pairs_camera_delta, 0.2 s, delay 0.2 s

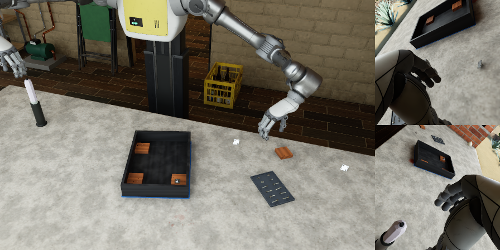R -686 -218 1257, 0 81 59, 88 28 -38, 79, tips 11 4 134, 25 98 136, 6 99 136, -11 99 131. L 330 24 1238, -1 81 59, 91 -24 35, 69, tips 12 -8 134, 25 -94 135, 7 -94 135, -11 -94 131. Base. Camera 863, 0 -81 -59

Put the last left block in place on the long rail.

R: position x=+0 y=+0 z=+0 grip=+1 thumb thumb_x=-1 thumb_y=+0 thumb_z=+0 index index_x=+0 index_y=+0 index_z=+0 middle middle_x=+0 middle_y=+0 middle_z=+0 ring ring_x=+0 ring_y=+0 ring_z=+0 | L: position x=+60 y=+25 z=+26 rotation rx=+0.5 ry=+8.1 rz=+5.6 grip=+1 thumb thumb_x=+0 thumb_y=+0 thumb_z=+0 index index_x=+0 index_y=+0 index_z=+0 middle middle_x=+0 middle_y=+0 middle_z=+0 ring ring_x=+0 ring_y=+0 ring_z=+0 | base forward=+0 left=+0 turn_left=+0.0
